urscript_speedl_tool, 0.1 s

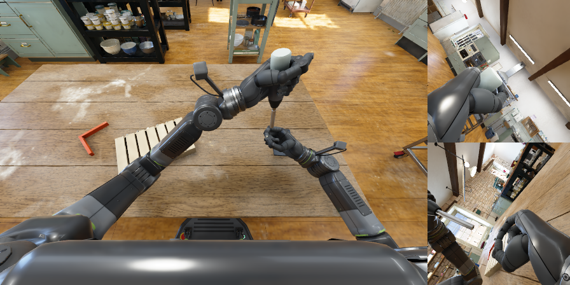R 170 401 270, -97 -21 -15, -15 0 99, 0, tips 18 41 106, 19 53 107, 7 45 62, -10 43 56, -22 42 51. L 183 152 245, 82 -33 -47, -42 22 -88, 0, tips 35 -63 103, 20 -37 69, 6 -35 69, -9 -31 64, -22 -30 62. Base. Head 0 53. Camera 1326, 0 85 53, 100 0 0

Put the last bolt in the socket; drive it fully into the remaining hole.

speedl(in_tool([0.002, -0.001, -0.004, -0.22, 0.01, -0.04]), a=5) # right
rq_move(254) # right
set_thumb([0.000, 0.000, 0.000]) # right
set_index([0.000, 0.000, 0.000]) # right
set_middle([0.000, 0.000, 0.000]) # right
set_ring([0.000, 0.000, 0.000]) # right
set_little([0.000, 0.000, 0.000]) # right
speedl(in_tool([-0.084, -0.013, 0.055, 0.15, -0.41, -0.17]), a=5) # left
rq_move(255) # left
set_thumb([0.000, 0.000, 0.000]) # left
set_index([0.000, 0.000, 0.000]) # left
set_middle([0.000, 0.000, 0.000]) # left
set_ring([0.000, 0.000, 0.000]) # left
set_little([0.000, 0.000, 0.000]) # left
set_base([0.000, 0.000, 0.00])
set_head([0.00, 0.00])
